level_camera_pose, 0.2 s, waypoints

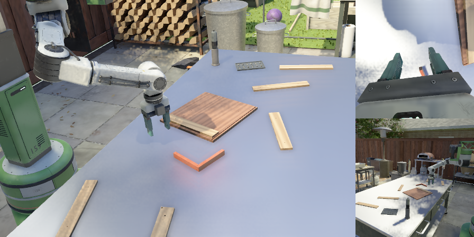R -148 720 1189, 1 100 0, 85 0 52, 62. Base. Camera 1559, -5 50 87, 99 10 0
R463680547501600500585500552062 B500500500

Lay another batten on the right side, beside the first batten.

R447680528500600500593500536062 B500500499
